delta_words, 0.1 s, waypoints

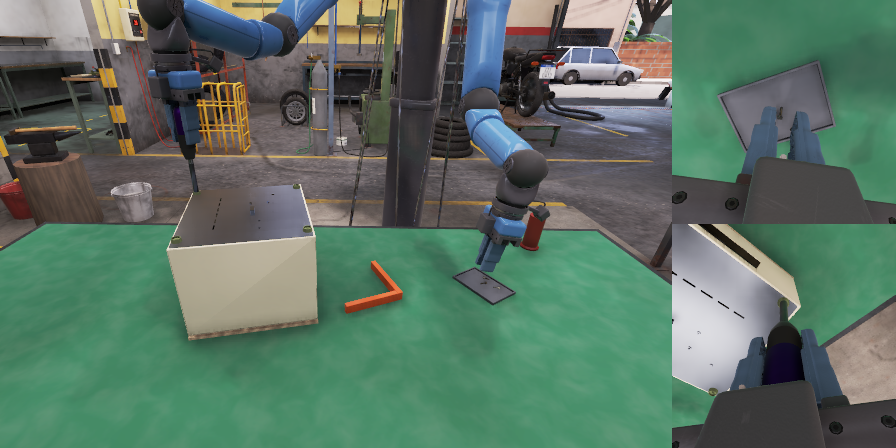R -304 166 701, 0 100 0, -86 0 51, 31. L 341 431 645, -15 99 -1, -2 1 100, 16. Base. Camera 492, 0 46 89, 100 -1 0

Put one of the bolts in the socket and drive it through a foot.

R down 9 tipaway 0 close 10 L left 1 down 1 near 1 tipaway 1 B500500499
